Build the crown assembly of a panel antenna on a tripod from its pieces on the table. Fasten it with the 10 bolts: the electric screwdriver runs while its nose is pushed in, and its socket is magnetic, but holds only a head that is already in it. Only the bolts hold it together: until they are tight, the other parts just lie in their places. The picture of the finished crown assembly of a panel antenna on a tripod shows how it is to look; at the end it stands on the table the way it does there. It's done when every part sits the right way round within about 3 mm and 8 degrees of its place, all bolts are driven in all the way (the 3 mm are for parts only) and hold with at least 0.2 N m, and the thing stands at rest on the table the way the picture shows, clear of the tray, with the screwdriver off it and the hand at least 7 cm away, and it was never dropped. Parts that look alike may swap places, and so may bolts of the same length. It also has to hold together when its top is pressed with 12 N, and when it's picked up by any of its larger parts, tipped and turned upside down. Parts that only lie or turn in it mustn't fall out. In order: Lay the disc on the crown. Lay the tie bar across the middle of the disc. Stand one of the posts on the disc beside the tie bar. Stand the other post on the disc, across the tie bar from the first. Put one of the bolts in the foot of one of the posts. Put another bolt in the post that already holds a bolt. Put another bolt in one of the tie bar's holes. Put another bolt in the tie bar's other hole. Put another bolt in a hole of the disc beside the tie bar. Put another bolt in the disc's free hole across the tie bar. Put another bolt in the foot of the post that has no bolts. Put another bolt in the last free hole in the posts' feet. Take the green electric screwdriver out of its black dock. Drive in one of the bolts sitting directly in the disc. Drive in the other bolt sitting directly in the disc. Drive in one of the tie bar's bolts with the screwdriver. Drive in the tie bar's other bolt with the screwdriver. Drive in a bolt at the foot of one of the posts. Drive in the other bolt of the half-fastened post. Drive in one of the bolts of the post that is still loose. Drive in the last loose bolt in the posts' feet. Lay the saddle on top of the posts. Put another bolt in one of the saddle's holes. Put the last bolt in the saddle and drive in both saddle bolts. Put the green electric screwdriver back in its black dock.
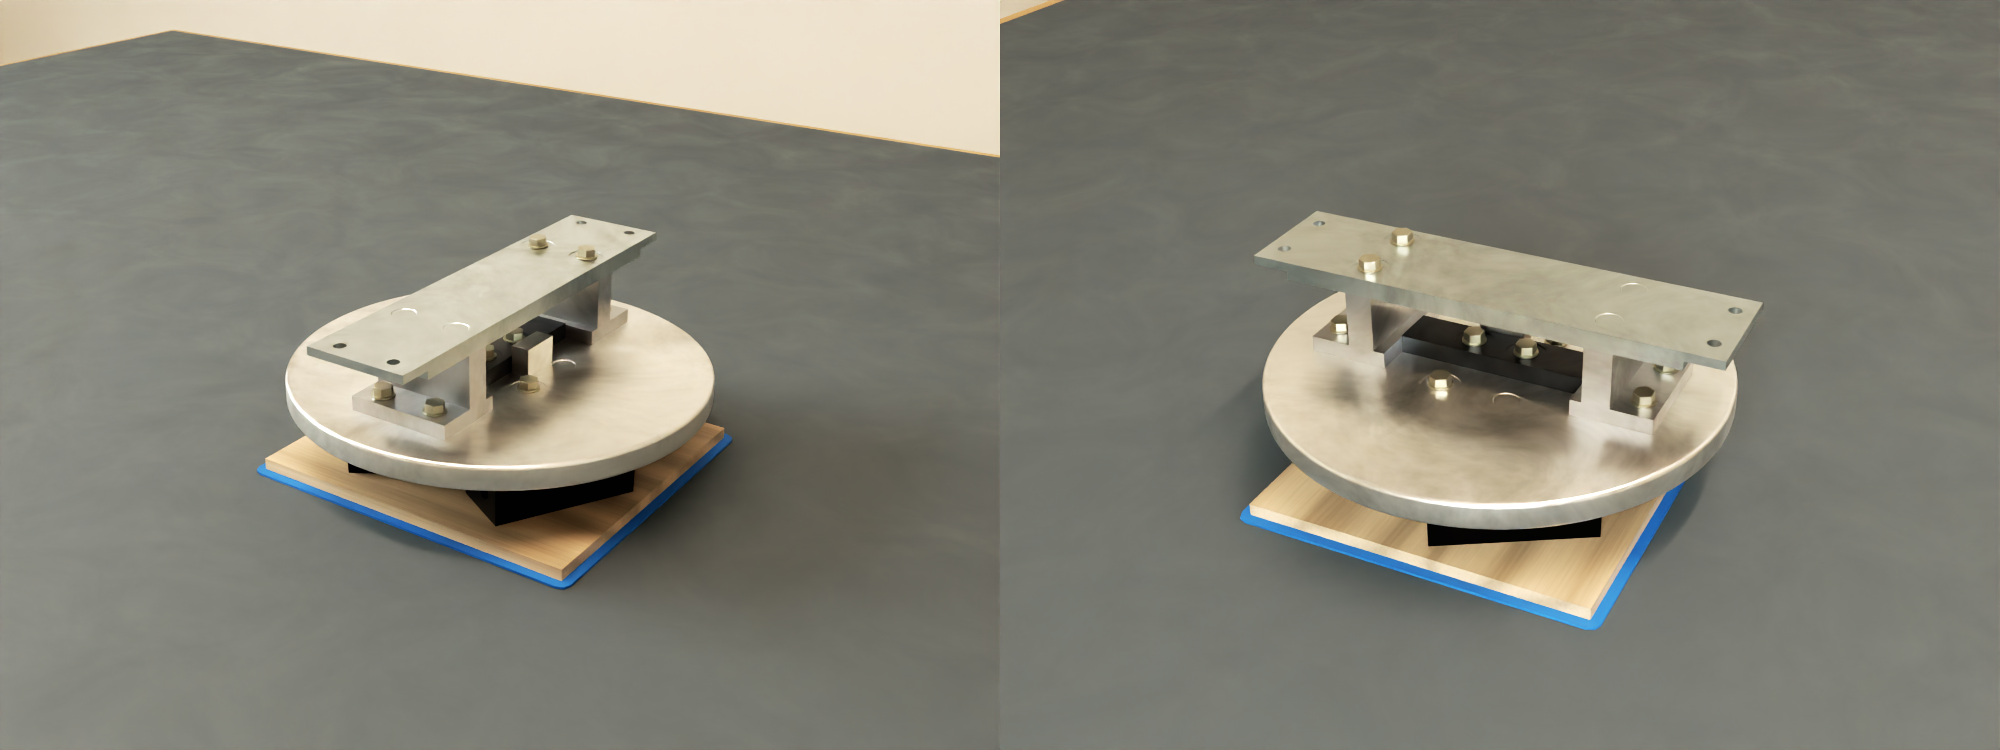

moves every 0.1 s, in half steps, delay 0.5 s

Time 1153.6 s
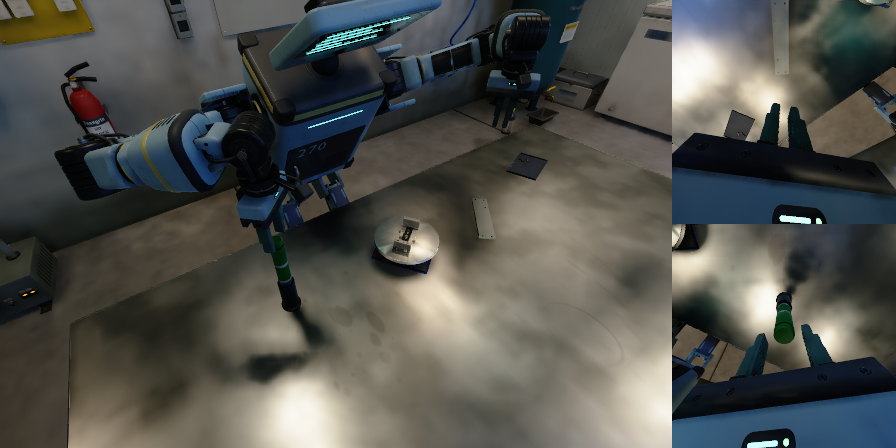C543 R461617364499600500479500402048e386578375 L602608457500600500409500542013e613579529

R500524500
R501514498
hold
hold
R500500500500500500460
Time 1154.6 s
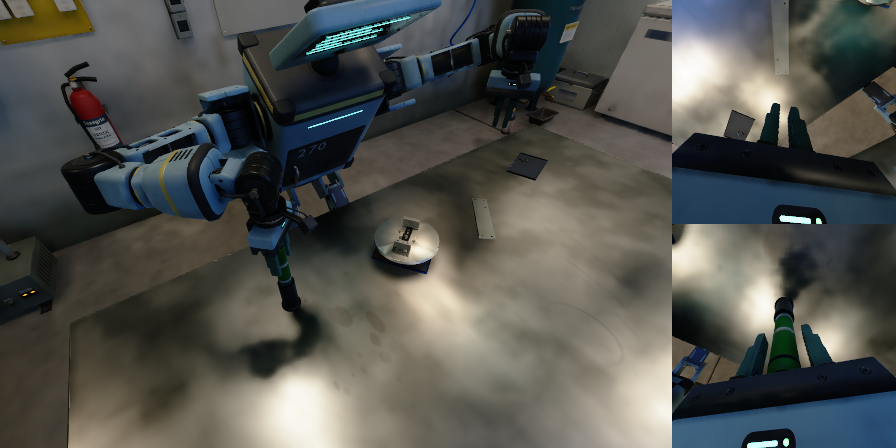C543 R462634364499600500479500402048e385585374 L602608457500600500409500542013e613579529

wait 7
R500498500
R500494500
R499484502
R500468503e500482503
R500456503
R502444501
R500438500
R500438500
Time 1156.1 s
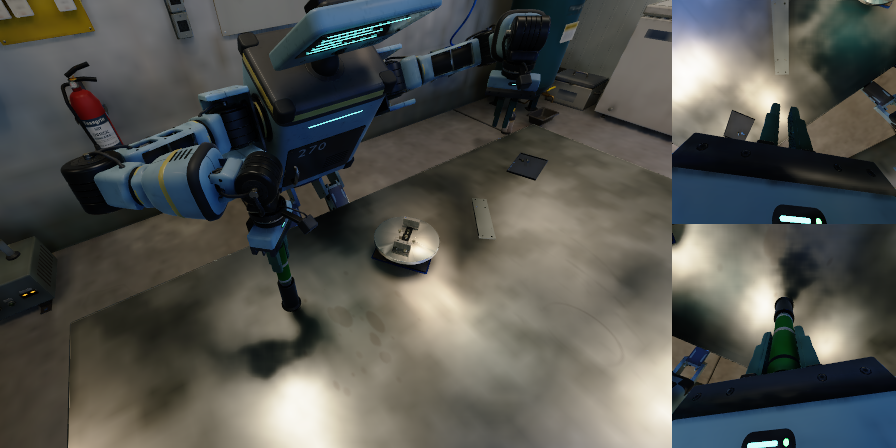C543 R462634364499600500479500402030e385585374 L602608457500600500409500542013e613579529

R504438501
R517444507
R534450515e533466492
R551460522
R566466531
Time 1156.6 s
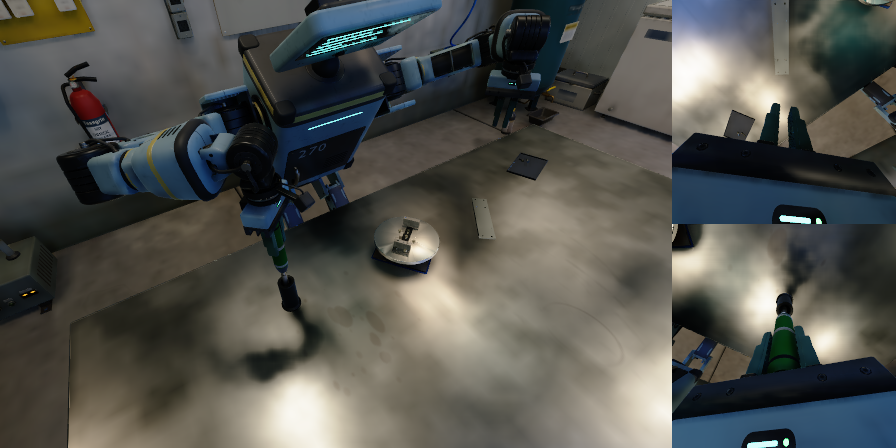C543 R461622364499600500479500402030e386580375 L602608457500600500409500542013e613579529

R580472537
R589474538e584462490
R590482539
R588488542
R591494542e589474501
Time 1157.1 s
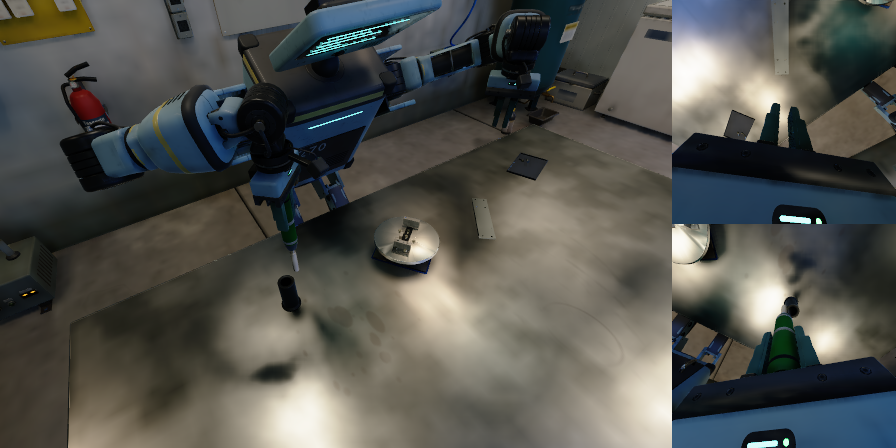C543 R470607368499600500478500402030e394572373 L602608457501600500409500542013e613579529

R594500542
R594504542
R591508542e589488514
R590512544
R588518542
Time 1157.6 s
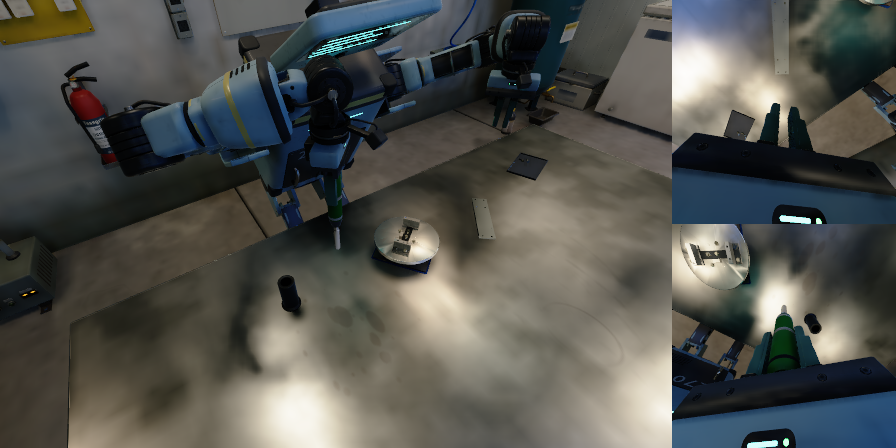C543 R494602379499600500479500402030e417564370 L602608457501600500409500542013e613580528

R588522542e588504525
R585524540
R573526536
R557530530e557510524
R539530518
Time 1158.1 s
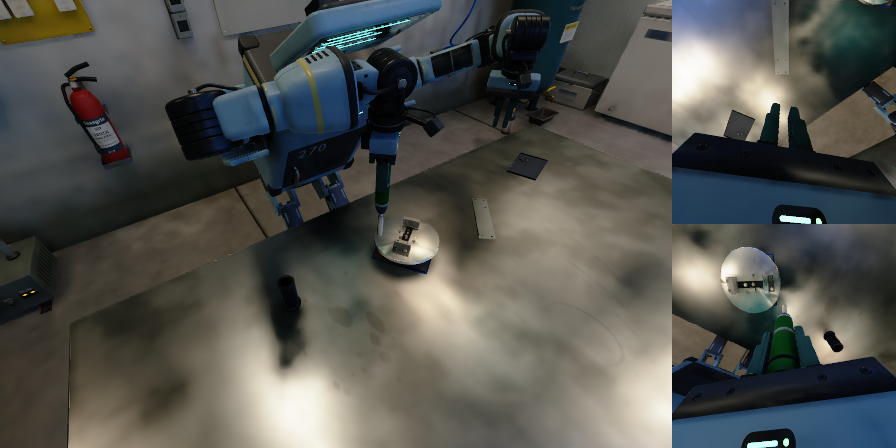C543 R517604390499600500478500402030e442560373 L602608457501600500409500542013e613579529

R523526509
R509520504
R503512500
R500506500
hold
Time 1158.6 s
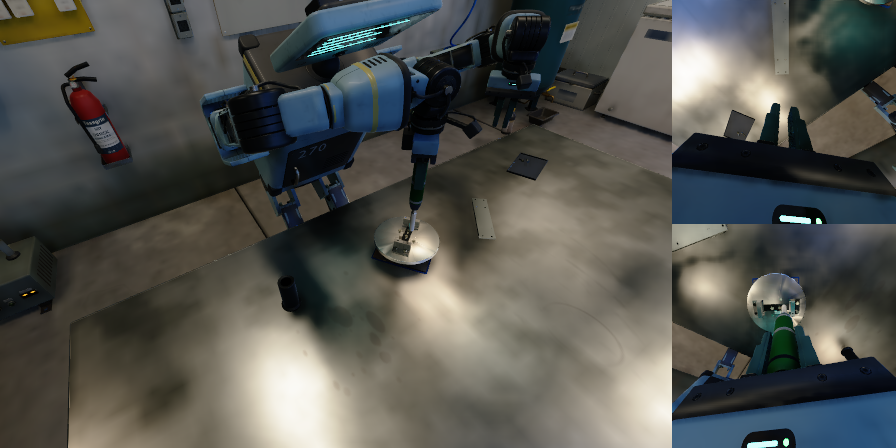C543 R539612401499600500479500402030e464562380 L602608457500600500409500542013e613579529

hold
hold
hold
hold
hold
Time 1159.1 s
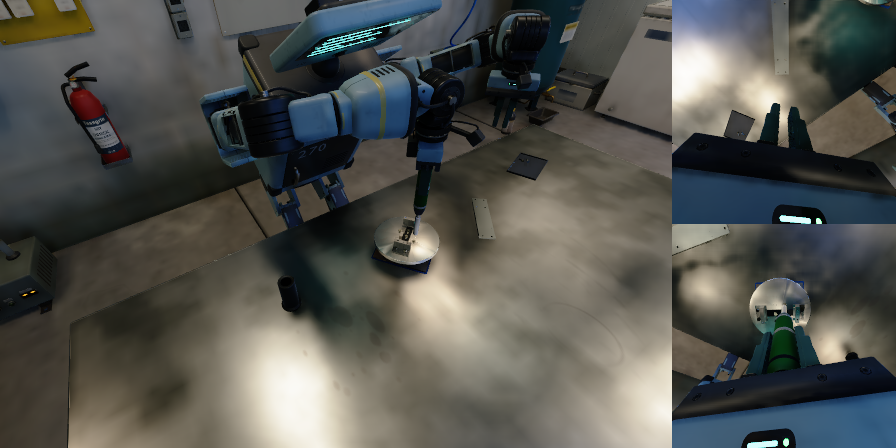C543 R541617402499600500479500402030e467565381 L602608457500600500409500542013e613579529

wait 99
R498500499
R498504499
R500512497
R500518497
R498518499
R499514502
R500510500
R502508501
R502506501
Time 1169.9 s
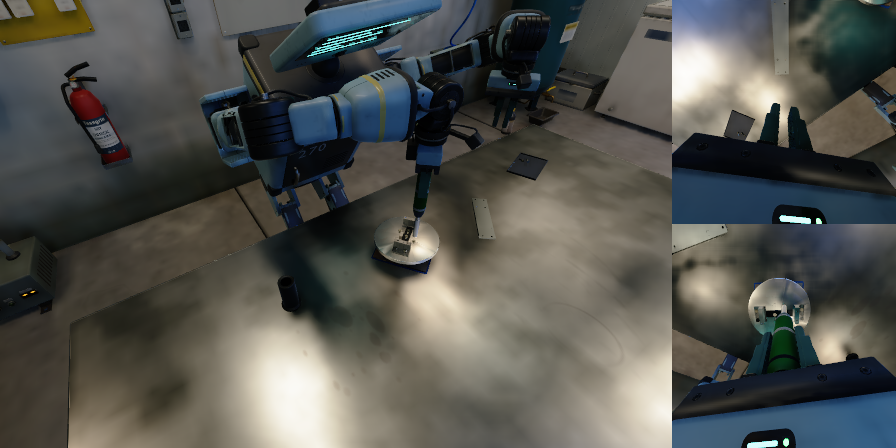C543 R541619401499600500479500402030e467565380 L602608457500600500409500542013e613579529

R499506502
R500504500
hold
R500502500
L500500500
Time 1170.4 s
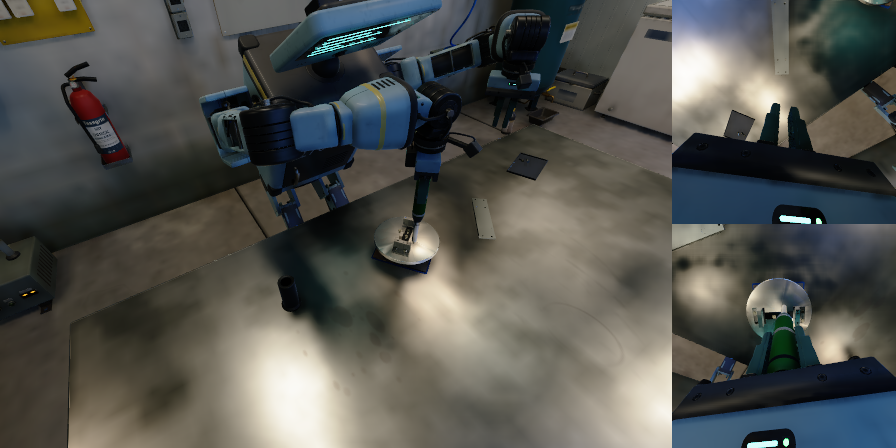C543 R541623401499600500479500402030e467568380 L602608457500600500409500542013e613579529

hold
hold
R500504500
hold
hold
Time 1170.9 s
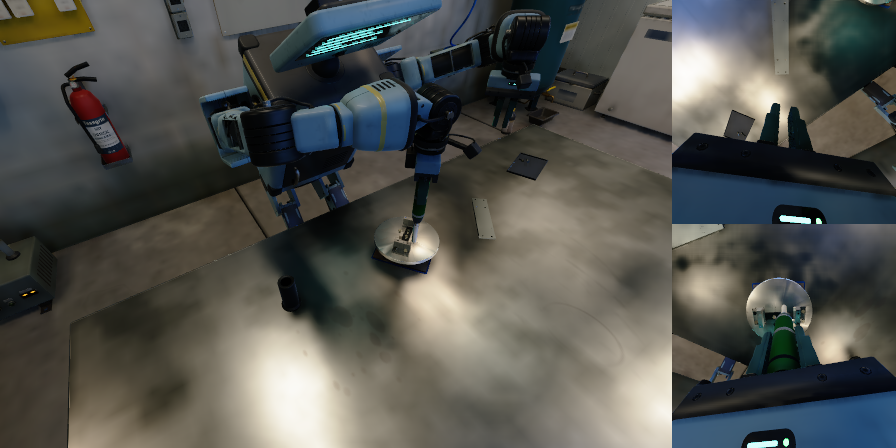C543 R541623401499600500479500402030e467568380 L602608457500600500409500542013e613579529

hold
hold
R500504500
R500506500
hold
R500506500
hold
R502506501
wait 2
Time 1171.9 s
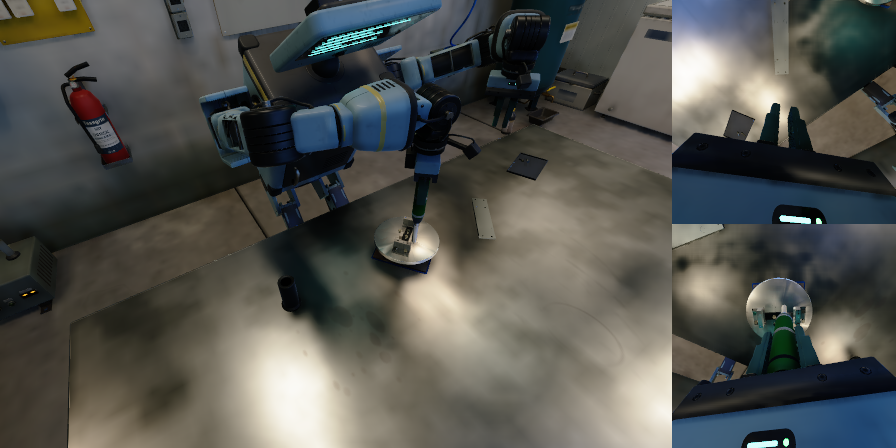C543 R541624401499600500478500402030e467568379 L602608457500600500409500542013e613579529

R501506498
R501508498
hold
R500506500
hold
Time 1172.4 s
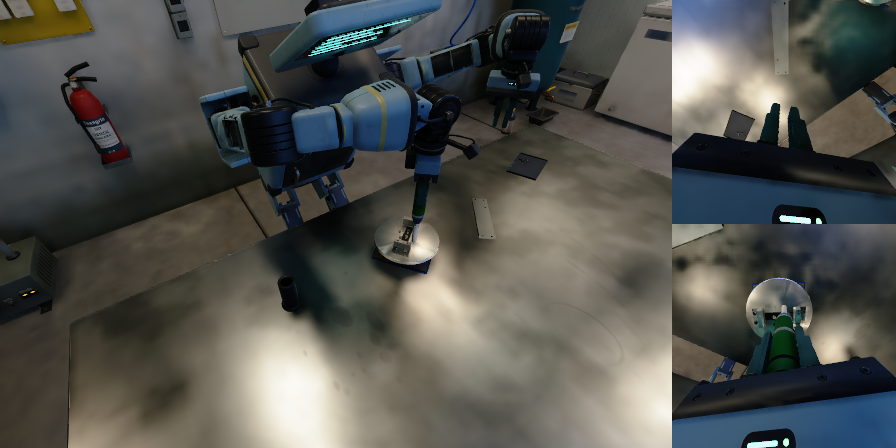C543 R541624401499600500479500402030e467568380 L602608457500600500409500542013e613579529

hold
hold
hold
R500508500
hold
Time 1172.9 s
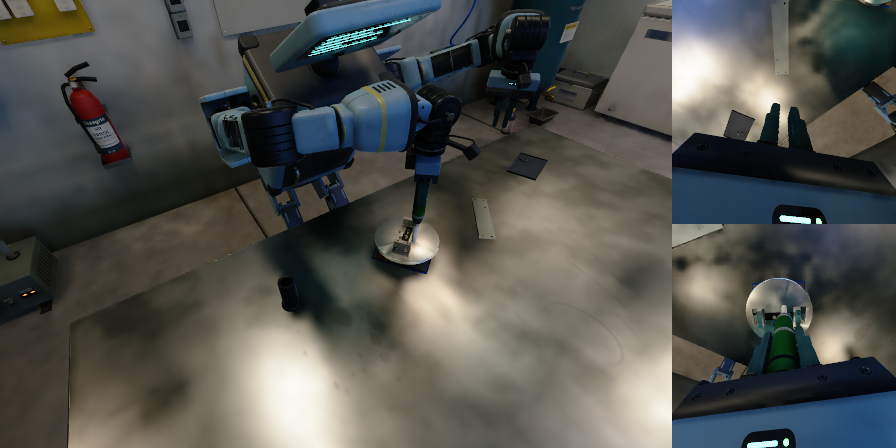C543 R541624401499600500479500402030e467569379 L602608457500600500409500542013e613579529

hold
R503506500
hold
hold
R500508500
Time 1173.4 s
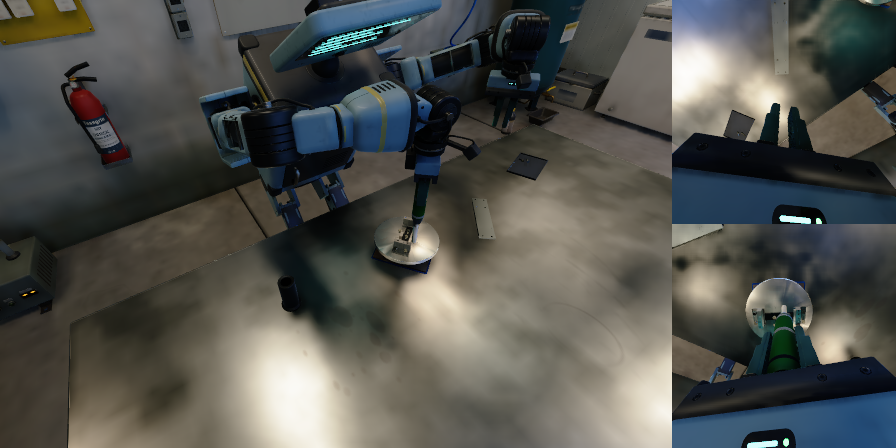C543 R541624401499600500479500402030e467569379 L602608457500600500409500542013e613579529

hold
hold
hold
hold
R502508501
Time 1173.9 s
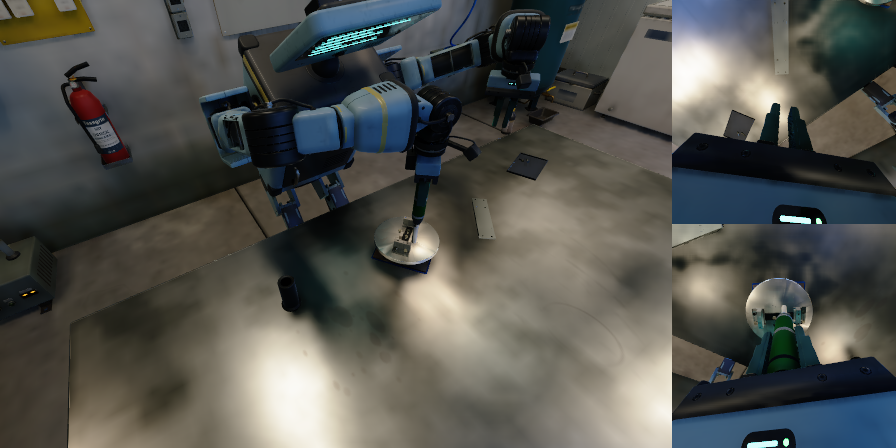C543 R541624401498600500479500402030e468569380 L602608457500600500409500542013e613579529

hold
hold
R501508498e500498500
hold
hold
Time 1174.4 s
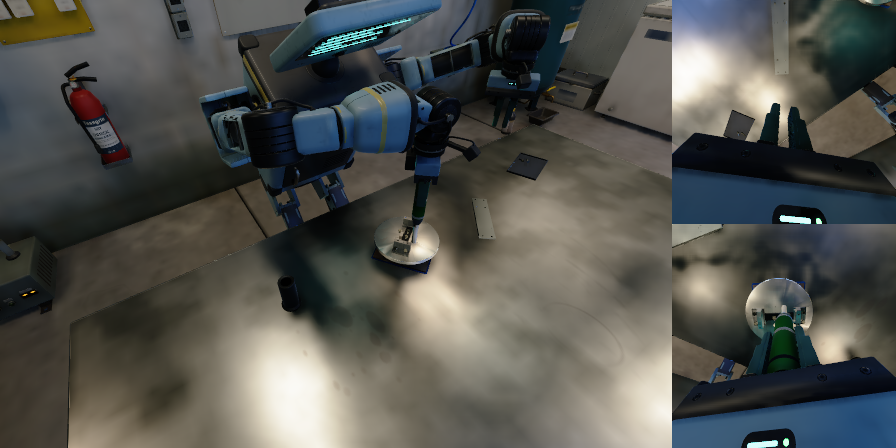C543 R541625401499600500479500402030e467569379 L602608457500600500409500542013e613579529

R500508500
hold
hold
hold
hold
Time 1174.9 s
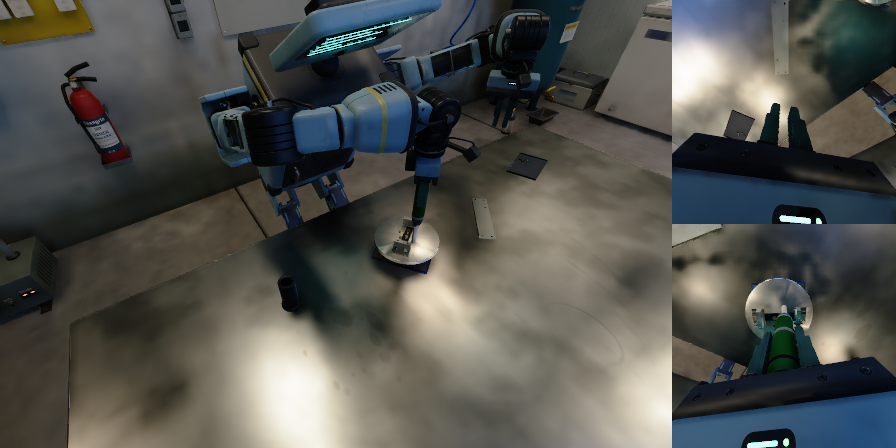C543 R541625401499600500479500402030e467568380 L602608457501600500409500542013e613579529

hold
R500508500
hold
hold
hold
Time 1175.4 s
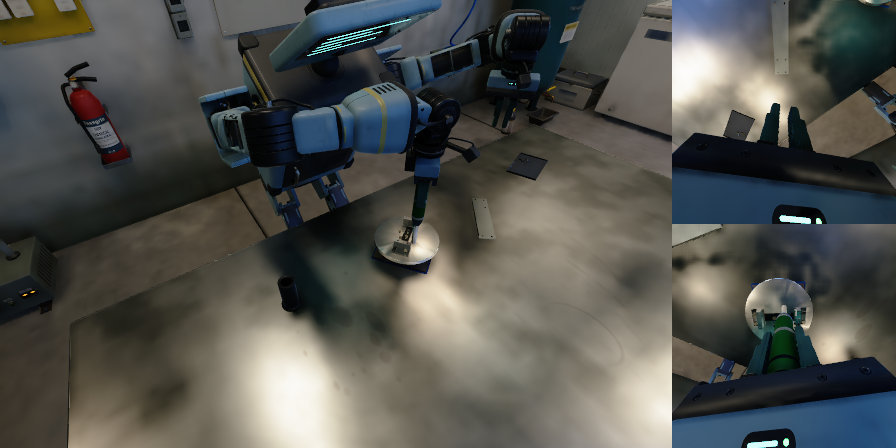C543 R541625401499600500479500402030e467568379 L602608457500600500409500542013e613579529

hold
hold
hold
hold
hold
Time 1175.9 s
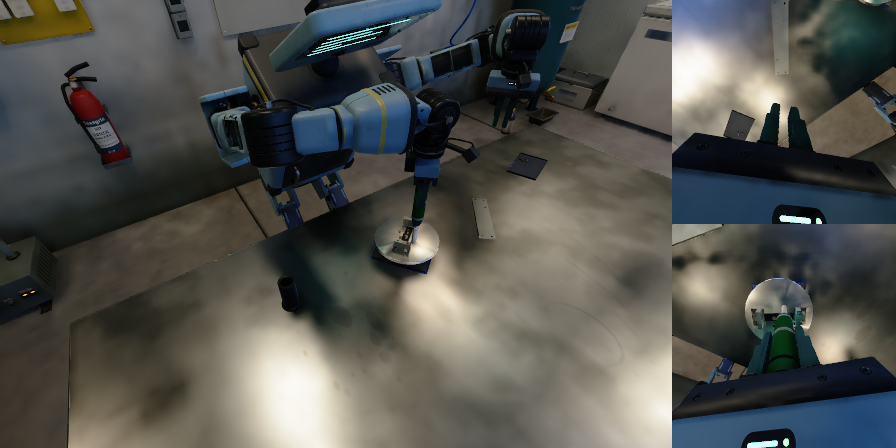C543 R541626401499600500479500402030e467569379 L602608457500600500409500542013e613579529

hold
hold
hold
hold
hold
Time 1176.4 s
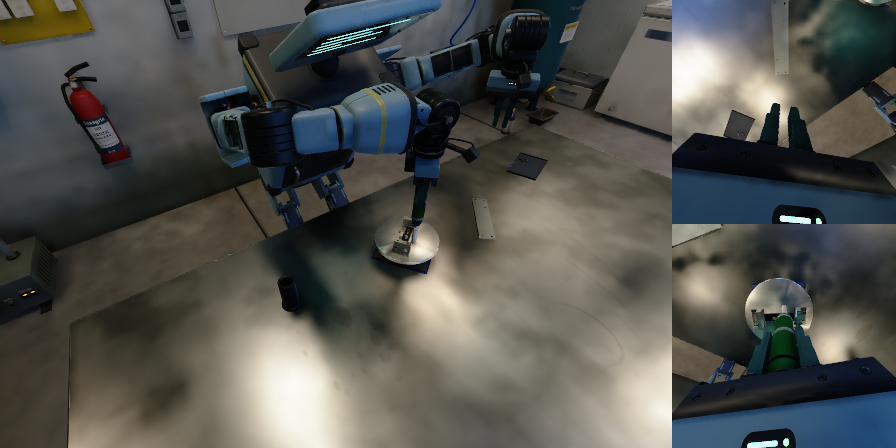C543 R541626401499600500478500402030e467569379 L602608457500600500409500542013e613579529

hold
hold
hold
hold
hold
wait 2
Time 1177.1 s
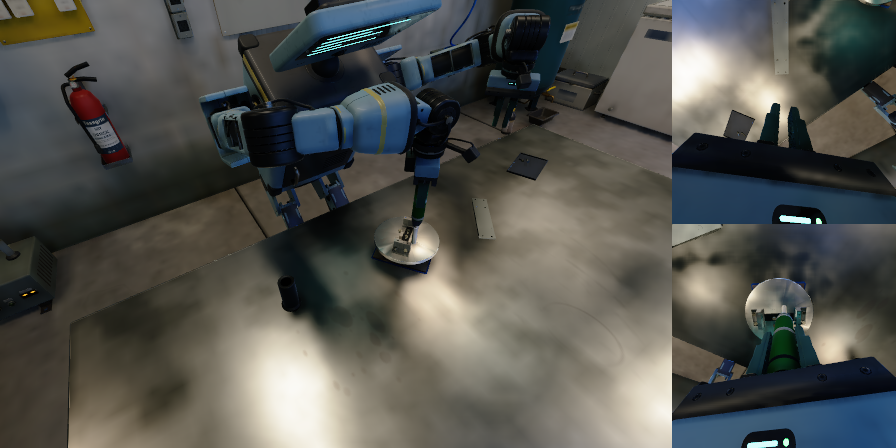C543 R541626401499600500478500402030e467569379 L602608457500600500409500542013e613579529

hold
hold
hold
hold
hold
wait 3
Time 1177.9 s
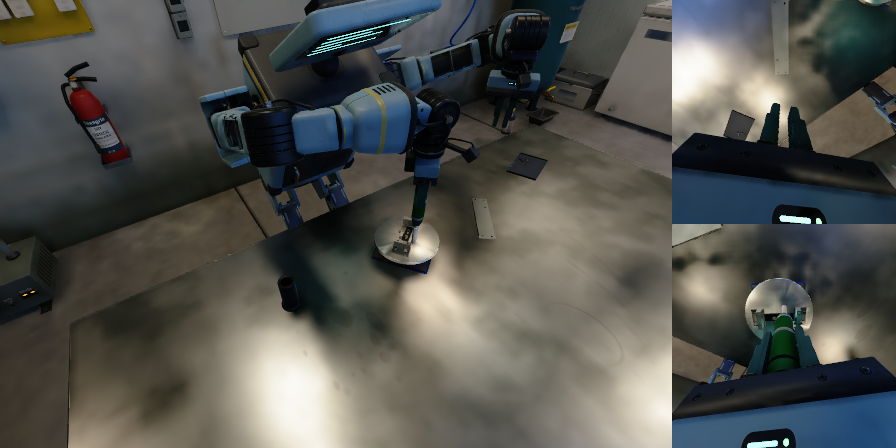C543 R541626401499600500478500402030e467569379 L602608457500600500409500542013e613579529

hold
hold
hold
hold
hold
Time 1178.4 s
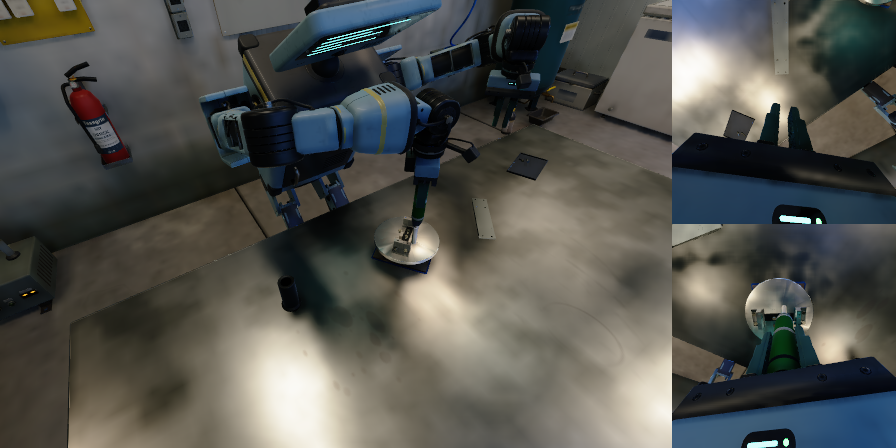C543 R541626401499600500478500402030e467569379 L602608457500600500409500542013e613579529

hold
hold
hold
hold
hold
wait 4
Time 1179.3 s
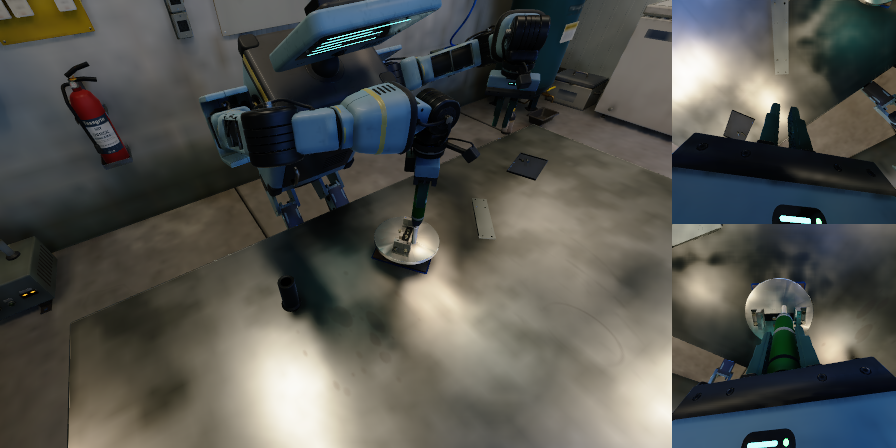C543 R541626401499600500478500402030e467569379 L602608457500600500409500542013e613579529

hold
hold
hold
hold
hold
hold
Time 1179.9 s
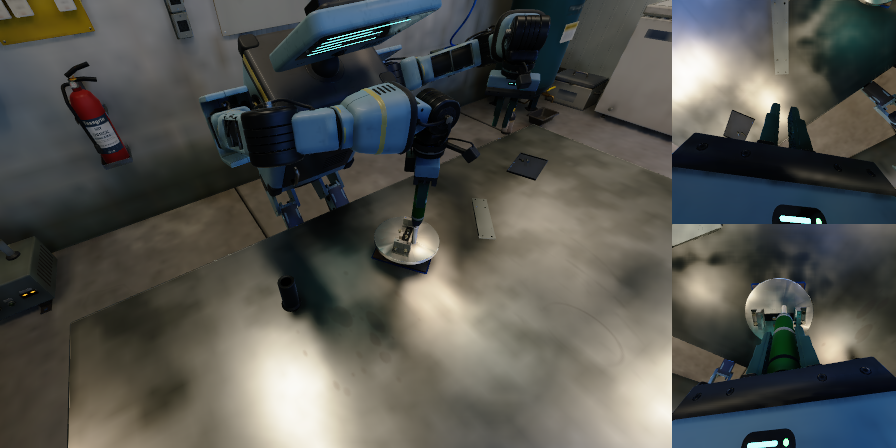C543 R541626401499600500478500402030e467568379 L602608457500600500409500542013e613579529

hold
hold
hold
hold
hold
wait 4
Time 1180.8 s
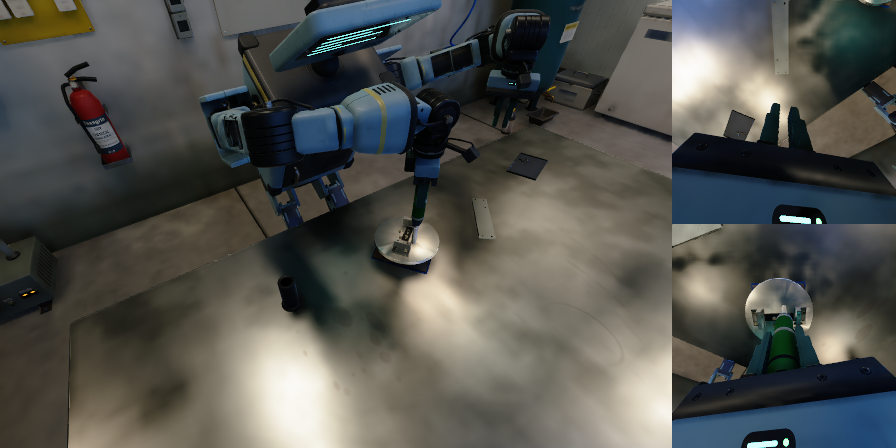C543 R541626401499600500478500402030e467569379 L602608457500600500409500542013e613579529

hold
R500506500
R502500501
R502494501
R502486501
R500476503
R495466506
R490468510
R485476517
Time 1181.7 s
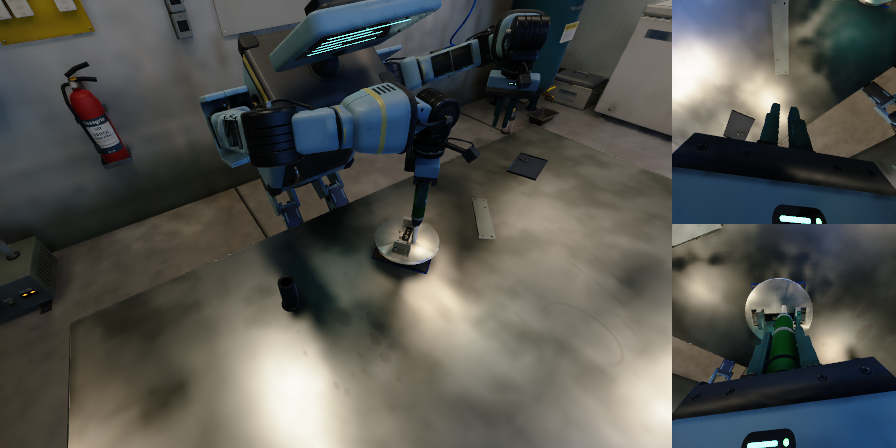C543 R541625401499600500478500402030e467568379 L602608457500600500409500542013e613579529

R482486524
R479494529e492486501
R480500530502500501500
R484506525
R486512519
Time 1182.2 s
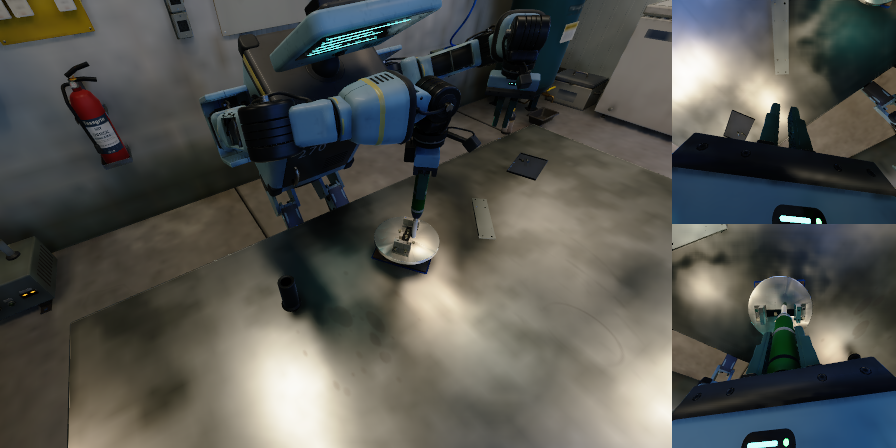C543 R540619403499600500479500402030e466566380 L602608457500600500409500542013e613579529

R489514512
R495514506
R500510503
R502508501
R500506500
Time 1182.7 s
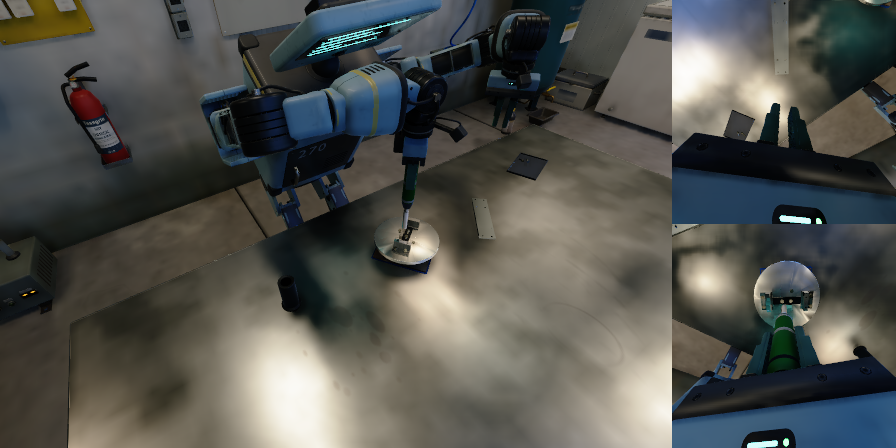C543 R535619410499600500479500402030e464563380 L602608457500600500409500542013e613579529

R497506500
R498506499
R500508500
hold
hold
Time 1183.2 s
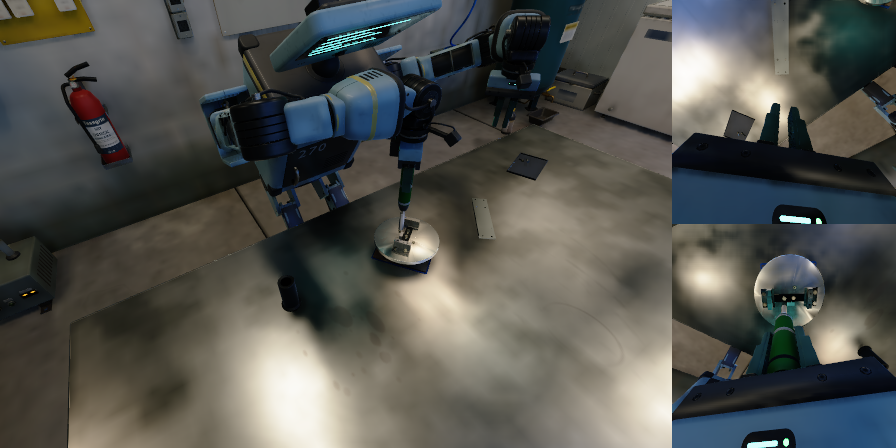C543 R534622411499600501479500402030e464565379 L602608457500600500409500542013e613579529

hold
R499506502
hold
hold
R502508501
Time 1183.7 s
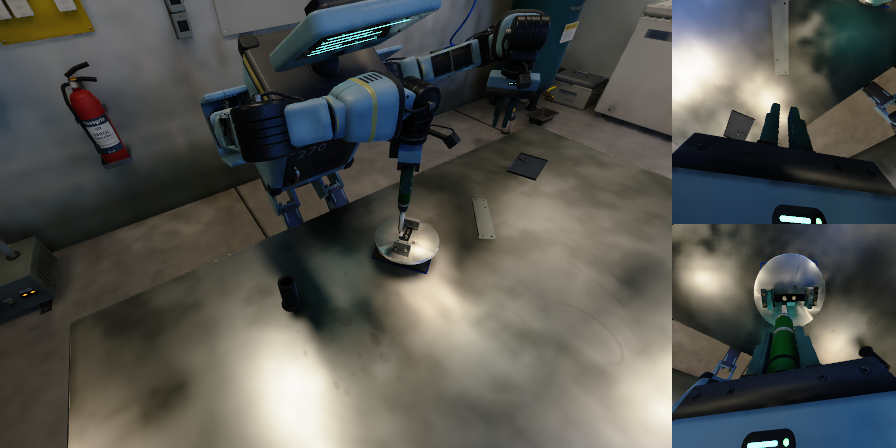C543 R534623412499600501478500402030e464565379 L602608457500600500409500542013e613579529

hold
hold
R500506500
R500508500
hold
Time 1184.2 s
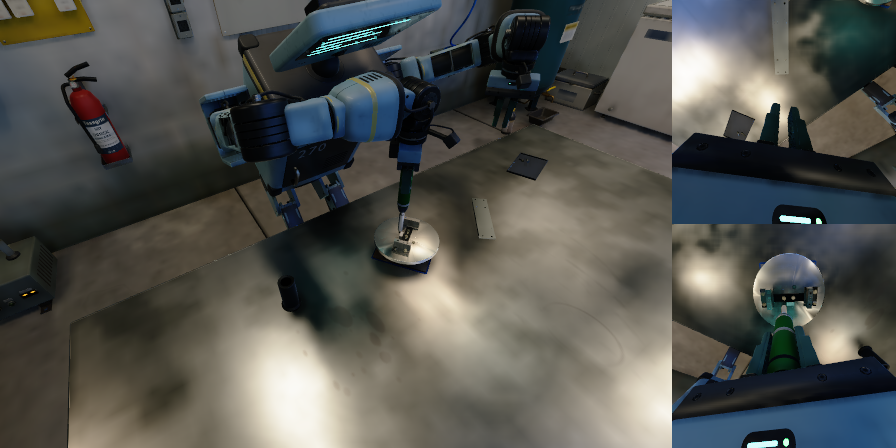C543 R534623412498600500478500402030e464565379 L602608457500600500409500542013e613579529

hold
hold
R500506500
hold
hold
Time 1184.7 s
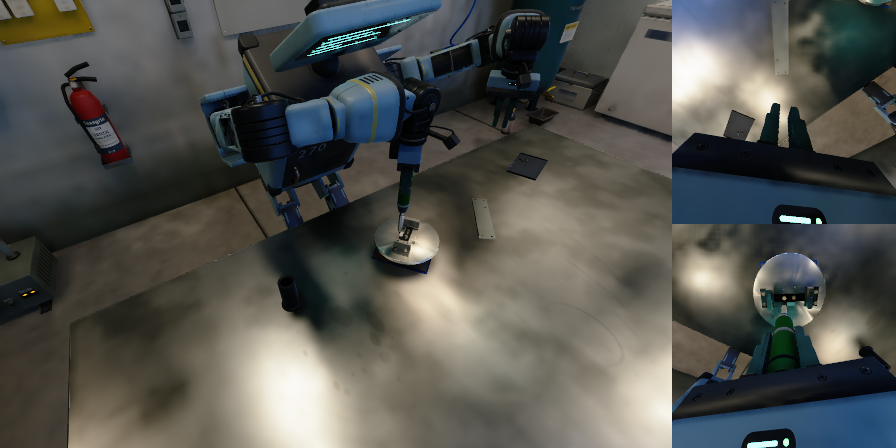C543 R534624412498600501479500402030e464566379 L602608457500600500409500542013e613579529

R500506500
hold
hold
R500506500
R502506501
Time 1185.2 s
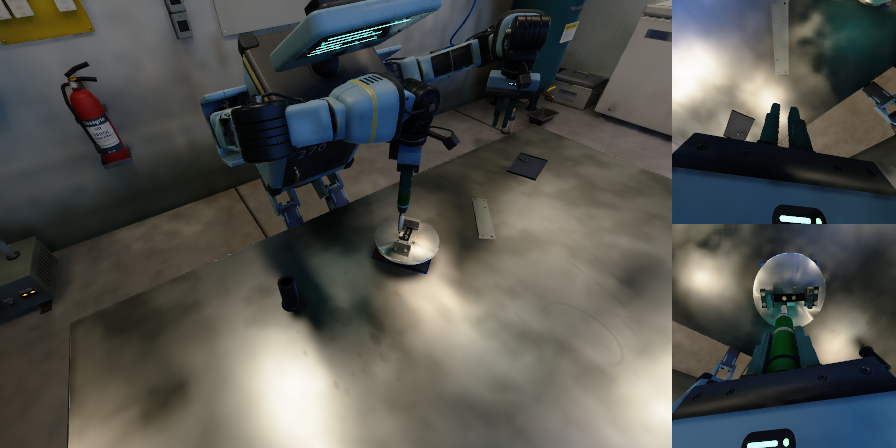C543 R534624412498600500478500402030e464566379 L602608457500600500409500542013e613579529

hold
R502506501
hold
R500508500
hold
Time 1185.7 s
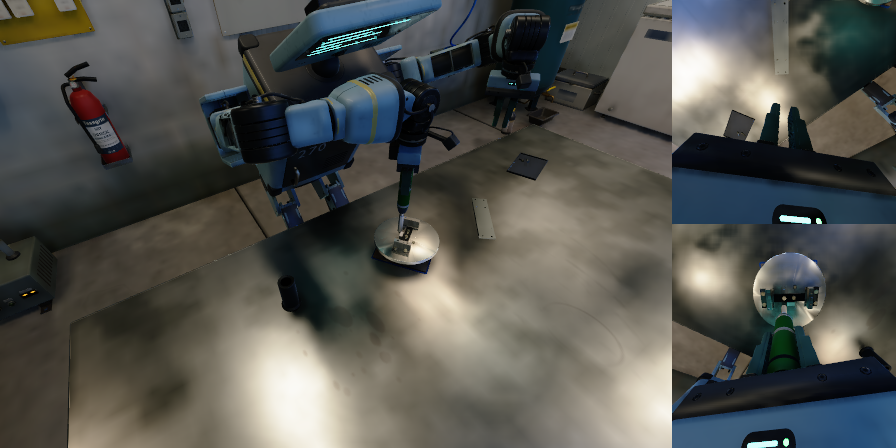C543 R534624412499600500478500402030e464566379 L602608457500600500409500542013e613579529

hold
hold
hold
hold
R502508501
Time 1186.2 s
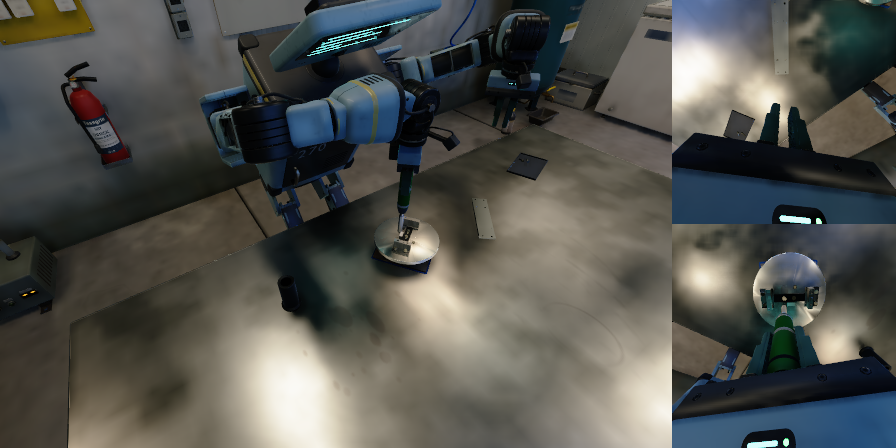C543 R534624412498600500478500402030e464566379 L602608457500600500409500542013e613579529

hold
R500506500
R500506500
hold
R502508501
